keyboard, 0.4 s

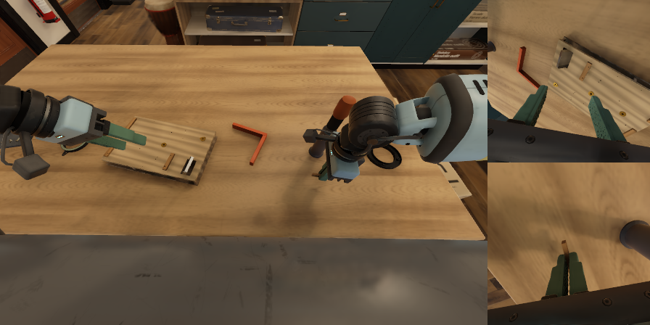R 227 435 219, -1 100 0, 18 0 98, 4. L -253 301 232, 43 85 28, -90 42 13, 62. Base. Camera 481, 0 86 51, 100 0 0

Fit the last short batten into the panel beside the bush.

R> a50 r47 w9 q23 j6 x4 L> d64 r10 w9 i11 e24 l7 z14
